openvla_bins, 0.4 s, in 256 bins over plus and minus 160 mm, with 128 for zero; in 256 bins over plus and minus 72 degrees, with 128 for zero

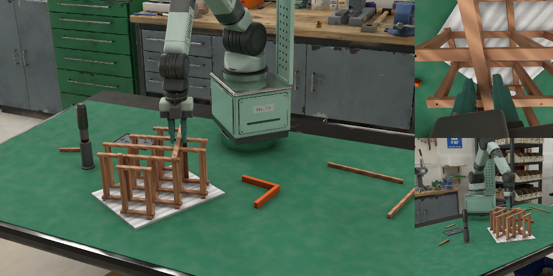R -86 0 1824, 3 92 39, -100 1 6, 24. Camera 896, -3 -92 -40

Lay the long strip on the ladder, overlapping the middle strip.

158 113 110 128 133 130 76
